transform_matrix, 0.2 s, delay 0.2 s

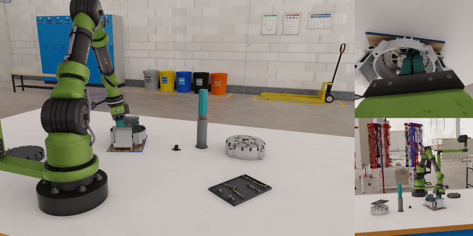R 408 98 35, 10 -12 -99, 80 61 1, 8. Camera -504 -452 383, 91 31 -26, 33 -94 1
matrix: -0.598 0.796 0.096 0.408 0.787 0.606 -0.115 0.098 -0.150 0.006 -0.989 0.035; gripper: 0.008

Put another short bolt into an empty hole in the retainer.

matrix: -0.599 0.796 0.088 0.407 0.787 0.606 -0.120 0.098 -0.149 -0.002 -0.989 0.035; gripper: 0.023
